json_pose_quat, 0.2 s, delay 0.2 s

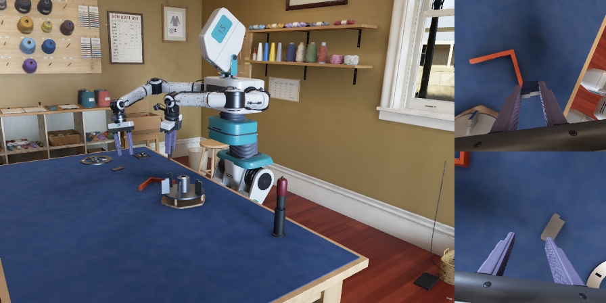R 550 -266 92, -6 19 -98, 68 -71 -17, 58. L 444 64 174, -8 -29 -95, -79 -57 23, 33. Base. Camera 1181 1606 622, -55 -79 -26, -83 56 3
{"right": {"position": [0.550, -0.266, 0.092], "rotation": [0.097, -0.924, -0.370, -0.009], "gripper": 0.058}, "left": {"position": [0.444, 0.064, 0.174], "rotation": [0.147, 0.884, -0.442, 0.031], "gripper": 0.033}, "base": [0.000, 0.000, 0.000]}

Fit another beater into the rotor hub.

{"right": {"position": [0.578, -0.287, 0.058], "rotation": [0.008, -0.976, -0.218, 0.000]}, "left": {"position": [0.445, 0.164, 0.183], "rotation": [0.070, 0.925, -0.362, -0.089], "gripper": 0.023}}
